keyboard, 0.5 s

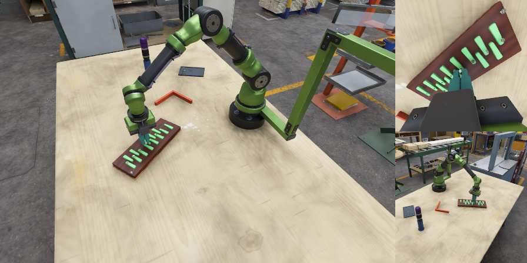R -197 614 549, -3 100 6, -87 0 -49, 6. Camera 1430, 1 72 70, 100 -1 0

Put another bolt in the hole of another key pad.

> f4 k3 l1 x6
